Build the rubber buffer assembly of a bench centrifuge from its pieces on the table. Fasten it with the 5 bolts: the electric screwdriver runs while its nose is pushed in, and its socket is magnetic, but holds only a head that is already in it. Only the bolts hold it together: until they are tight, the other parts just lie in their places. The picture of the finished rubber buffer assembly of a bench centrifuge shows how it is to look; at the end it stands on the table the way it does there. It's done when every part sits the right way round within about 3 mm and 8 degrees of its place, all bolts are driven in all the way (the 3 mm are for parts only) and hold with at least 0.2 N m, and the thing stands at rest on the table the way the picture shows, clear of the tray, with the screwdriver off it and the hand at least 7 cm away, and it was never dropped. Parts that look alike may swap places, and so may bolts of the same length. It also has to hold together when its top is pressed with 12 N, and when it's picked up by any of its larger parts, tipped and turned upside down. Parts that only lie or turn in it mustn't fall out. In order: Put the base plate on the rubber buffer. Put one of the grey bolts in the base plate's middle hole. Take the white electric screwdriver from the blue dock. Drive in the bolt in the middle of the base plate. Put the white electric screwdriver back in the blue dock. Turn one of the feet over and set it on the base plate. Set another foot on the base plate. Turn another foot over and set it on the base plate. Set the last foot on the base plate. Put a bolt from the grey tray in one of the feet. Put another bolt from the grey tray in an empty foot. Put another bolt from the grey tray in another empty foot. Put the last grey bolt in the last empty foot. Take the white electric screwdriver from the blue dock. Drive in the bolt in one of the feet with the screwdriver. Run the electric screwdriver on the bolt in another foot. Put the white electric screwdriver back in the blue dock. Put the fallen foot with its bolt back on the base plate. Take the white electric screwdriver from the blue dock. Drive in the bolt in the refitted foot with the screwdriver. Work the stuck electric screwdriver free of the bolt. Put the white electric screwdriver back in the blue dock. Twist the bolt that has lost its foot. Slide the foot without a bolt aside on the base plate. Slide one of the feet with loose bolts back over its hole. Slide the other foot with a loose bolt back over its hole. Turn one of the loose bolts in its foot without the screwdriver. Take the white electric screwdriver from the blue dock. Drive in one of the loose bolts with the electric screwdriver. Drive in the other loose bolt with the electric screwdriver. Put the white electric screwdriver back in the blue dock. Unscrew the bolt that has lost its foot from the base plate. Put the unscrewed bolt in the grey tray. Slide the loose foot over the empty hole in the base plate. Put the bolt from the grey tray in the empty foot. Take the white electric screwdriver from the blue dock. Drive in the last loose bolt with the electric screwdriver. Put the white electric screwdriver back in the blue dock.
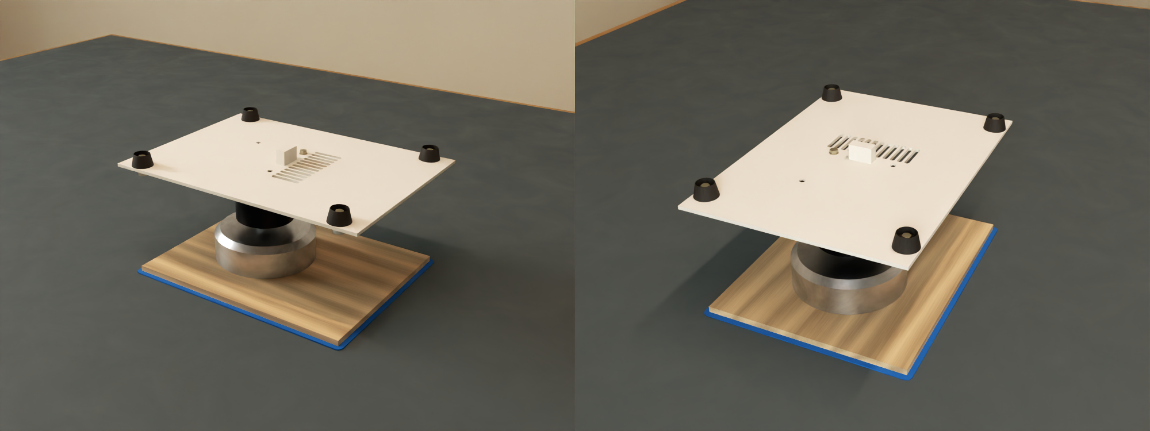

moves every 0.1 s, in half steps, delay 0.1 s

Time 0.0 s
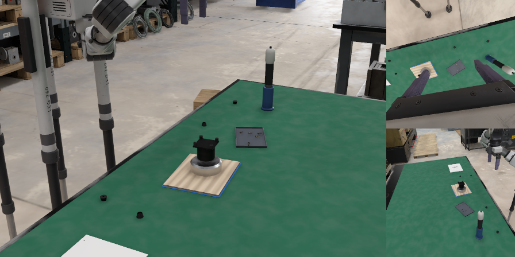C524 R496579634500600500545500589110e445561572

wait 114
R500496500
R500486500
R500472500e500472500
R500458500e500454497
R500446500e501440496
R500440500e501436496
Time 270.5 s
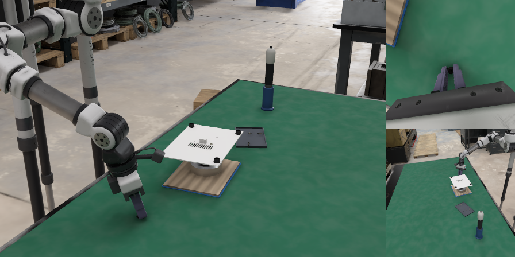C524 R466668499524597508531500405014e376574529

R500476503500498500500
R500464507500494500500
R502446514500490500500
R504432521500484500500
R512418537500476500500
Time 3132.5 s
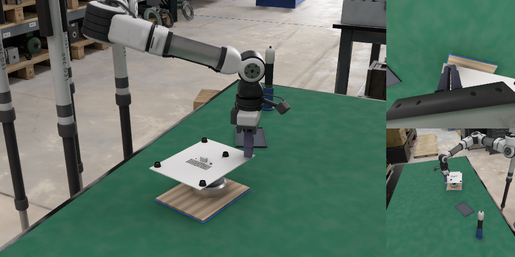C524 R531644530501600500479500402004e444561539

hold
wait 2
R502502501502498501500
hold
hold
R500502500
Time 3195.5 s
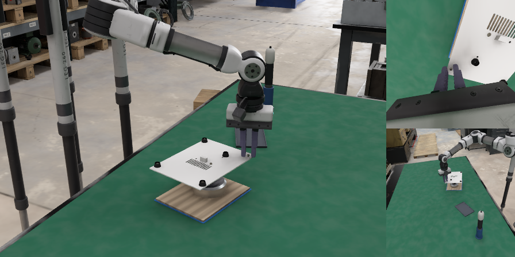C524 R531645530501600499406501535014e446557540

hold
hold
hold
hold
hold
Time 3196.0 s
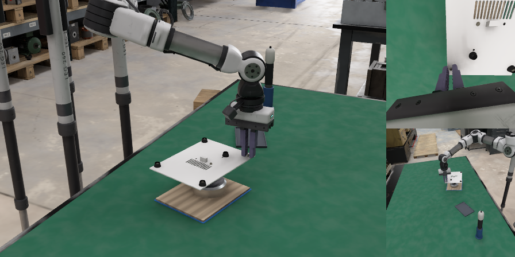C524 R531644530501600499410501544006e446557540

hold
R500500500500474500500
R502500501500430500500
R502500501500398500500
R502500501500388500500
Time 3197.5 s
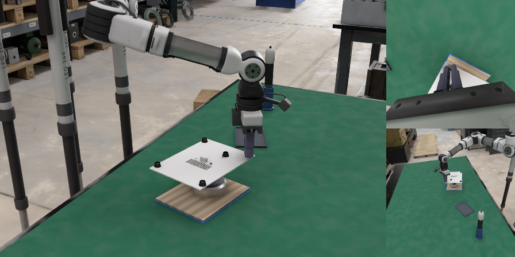C524 R532644530500600501522501403006e444563539

R500500500498386499500
R500500500500386500500
R498500499500386500500
R500500497499386502500
R500500497497386500500
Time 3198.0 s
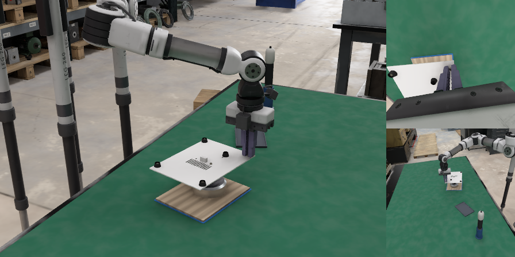C524 R532644530500600500594500465006e444564539

R500500497498386499500
R501500498498386499500
R501500498499386502500
R501500498497386500500
R501500498498386499500
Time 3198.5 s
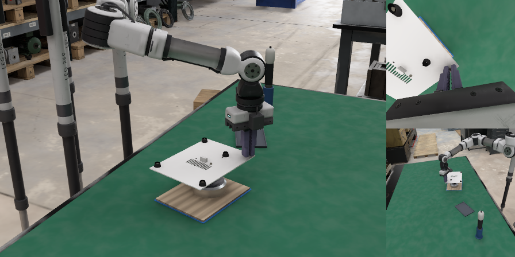C524 R531644530500600500581500558006e444564539

R501500498498414499500
R501500498500456500500
hold
hold
hold
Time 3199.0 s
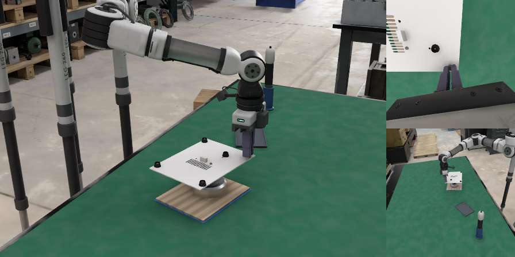C524 R531644530500600500544500590006e443565539

hold
hold
hold
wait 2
R503500500498500499514
R503500500498500499508
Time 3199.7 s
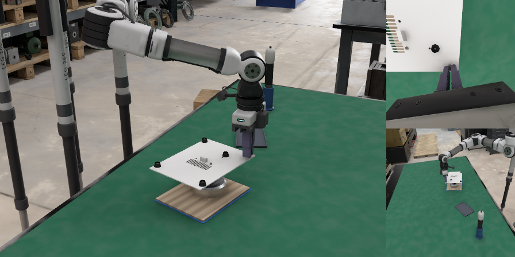C524 R531644530500600500544500590006e443565539

hold
hold
R500500500
hold
hold
hold
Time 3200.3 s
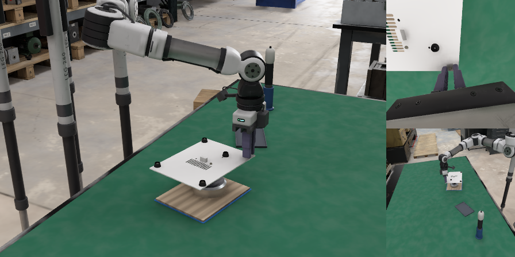C524 R531644530501600499544500590014e443564539

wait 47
R500500500500502500500
R500500500500532500500
R500500500500576500500e500506500
R501500498502606501500
R498500499503616500500
R498500499501616498500
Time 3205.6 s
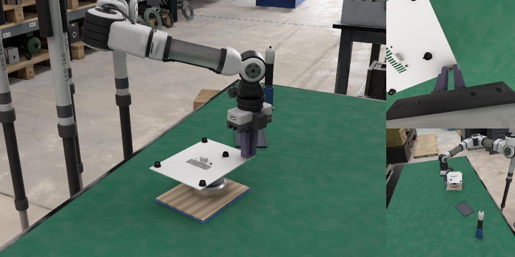C524 R532644530500600500588500547014e444565539

R497500500500616500500
R502500501500616500500
R503500500500618500500
R500500500501618498500
R500500500501616498500
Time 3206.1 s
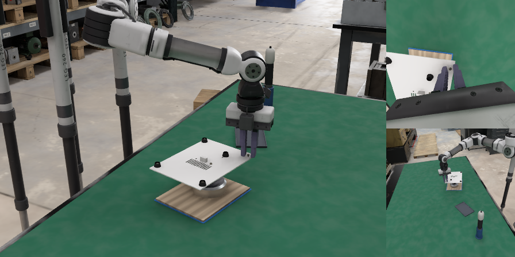C524 R532644530500600500587500450014e444563539

R500500500500616500500
R502500501500616500500
R500500500500618500500
R498502499501618498500
R498500499501616498500
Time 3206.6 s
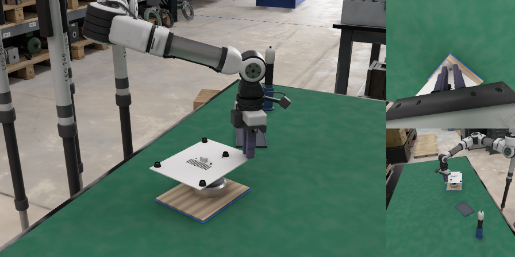C524 R531644530501600500504500400014e445561539

R500500500501616498500
R502500501500616500500
R502500501500616500500
R500500500500616500500e502498501
R498500499501618498500
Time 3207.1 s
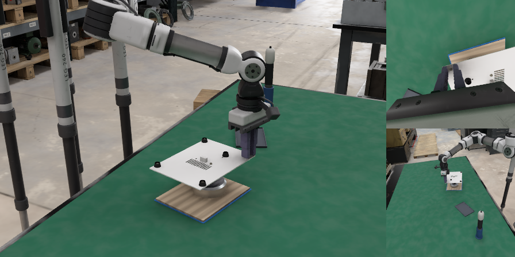C524 R531644530501600500418501443014e445559539

R498500499503618500500
R500498500503616500500
R502500501500616500500
R500502500500616500500
R500500500500618500500
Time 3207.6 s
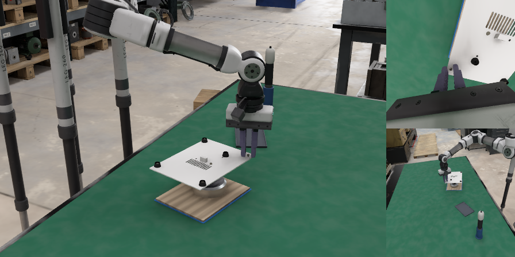C524 R531645530501600499408501539014e446557540

R499500502503616500500
R500500503500584500500
R500502500500540500486
R500500500500510500500
hold
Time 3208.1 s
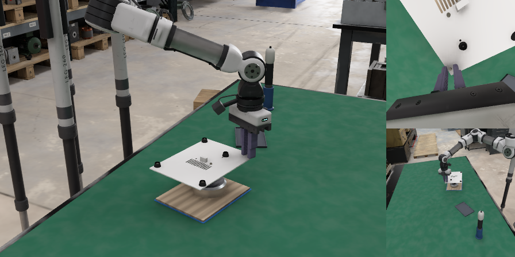C524 R531645530501600499445501583013e447555540

R500498500
R500498500500498500500
R500498500500468500500
R500498500500424500500
R500498500500394500500
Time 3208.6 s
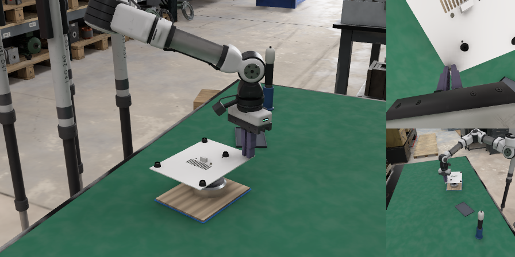C524 R531645530501600500427501569006e446556540

R500498500500384500500
R500498500498384499500
R500498500497384500500
R500498500497384500500
R500500500499382502500
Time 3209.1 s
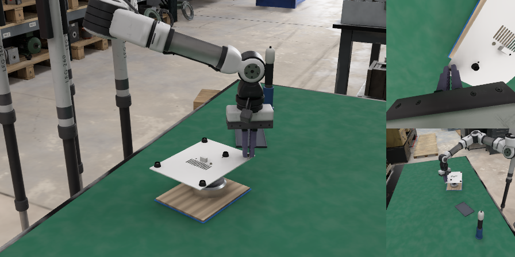C524 R531645530501600500403501476006e445558540

R500500500500382500500
R498498499500384500500
R498498499500384500500
R498498499500384500500
R500498500500382500500
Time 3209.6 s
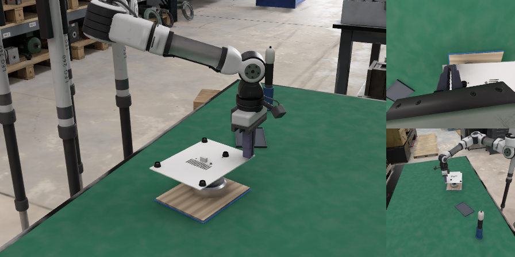C524 R531645530501600501469501405006e444561539

R498498499497384500500
R498498499497384500500
R498498499498384499500
R500500497500382500500
R500500497499382502500
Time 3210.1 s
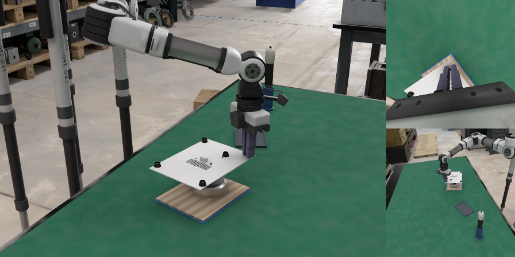C524 R532645530501600500563500423006e444563539

R500500497499384502500
R500500497498384499500
R500500497498384499500
R500500497497382500500
R500500497497382500500
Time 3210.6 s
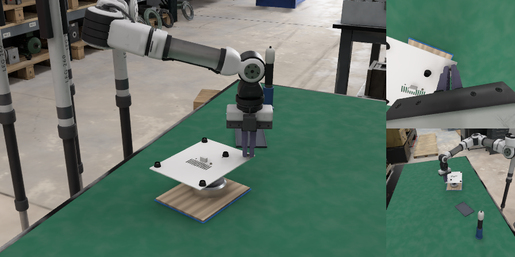C524 R531645530500600500599499512006e443564539

R500500497499384502500
R500500497499384502500
R500500497497386500500
R501500498498416499500
R501500498500458500500
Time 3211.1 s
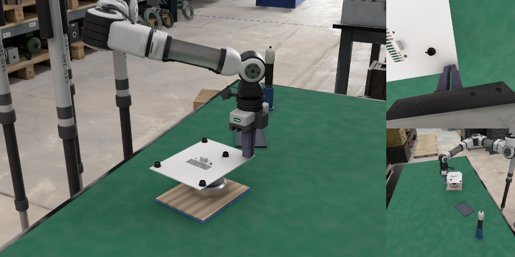C524 R531645530501600500549500587006e443565539

hold
hold
hold
hold
hold
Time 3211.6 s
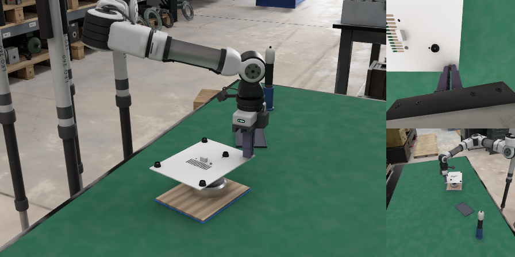C524 R531645530500600500544500590006e443566539

hold
hold
hold
R501500498498502499515
R501500498498502499506
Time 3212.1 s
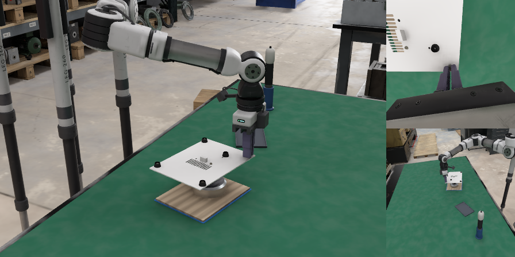C524 R531645530500600500544500590006e443565539

hold
hold
R500500500500516500500
R500500500500558500500
R500500500500596500500
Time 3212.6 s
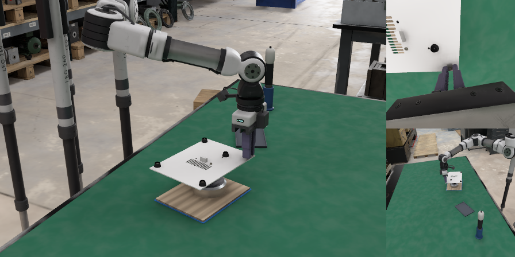C524 R531645530501600499558500582012e443565539

R500498500500614500500
R499498502501616498500
R499500502501616498500
R500502500501616498500
R500502500503618500500
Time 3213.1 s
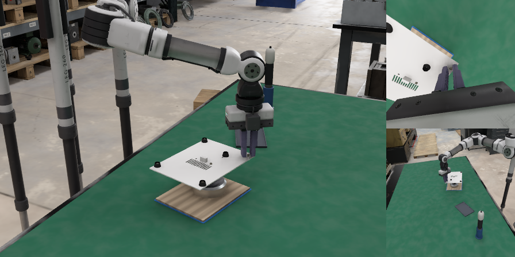C524 R531644530500600500600500496012e444563539

R500500500503618500500
R500500500500616500500
R502498501500616500500
R502500501500616500500
R500500500500618500500
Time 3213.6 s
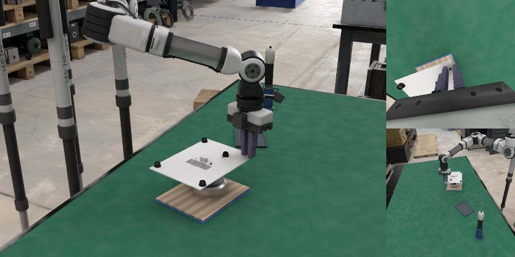C524 R532644530500600500550500414012e445561539

R500500500500618500500
R500500500501616498500
R502500501501616498500
R500500500501616498500
R500500500500616500500e502496501
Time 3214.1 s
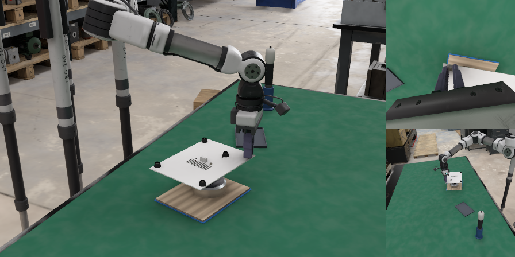C524 R532644530501600500454501411012e445559540

R498500499500616500500
R500500500502618501500
R500498500501618498500
R500500500501616498500
R500498500500616500500
